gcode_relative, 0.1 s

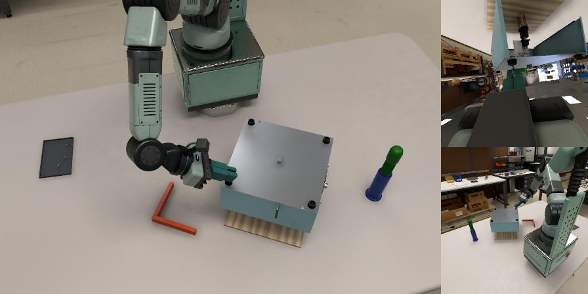R 485 -99 231, 12 83 -54, -99 14 0, 5. Camera 1046 -285 1085, -60 17 -78, 27 96 0

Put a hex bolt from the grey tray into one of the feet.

G91 G1 X0.0 Y0.0 Z0.0 A0.0 B0.0 C0.0 S0.3
